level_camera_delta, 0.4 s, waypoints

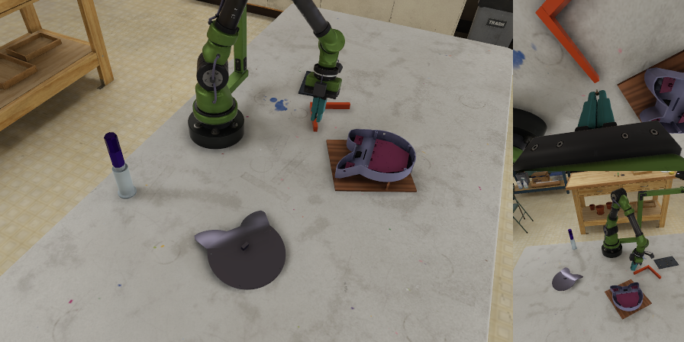R 191 746 990, -9 97 -22, 92 0 -39, 6. Camera 811, 1 70 71, 100 -1 0

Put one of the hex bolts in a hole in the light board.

R540450470500500500497
